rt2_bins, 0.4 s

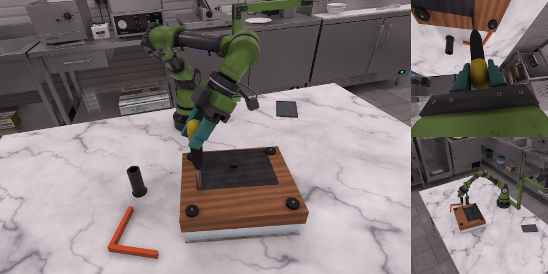R 495 -71 273, 11 -58 -80, 98 18 0, 39. Camera 941 -127 592, -80 16 -58, 23 97 -5

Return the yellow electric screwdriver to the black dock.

0 128 128 137 128 128 128 177
